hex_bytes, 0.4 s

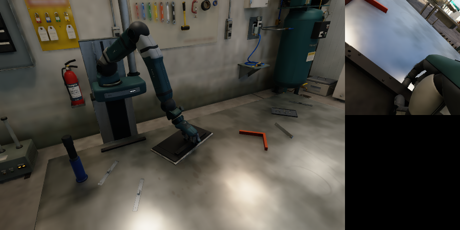R 69 585 782, 8 99 6, 73 -2 -68, 8, tips 18 31 106, 18 63 108, 6 45 62. Base. Camera 600, -2 47 88, 100 5 0

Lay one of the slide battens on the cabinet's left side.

800805823800800800FFF800800800800800800800800800800800800
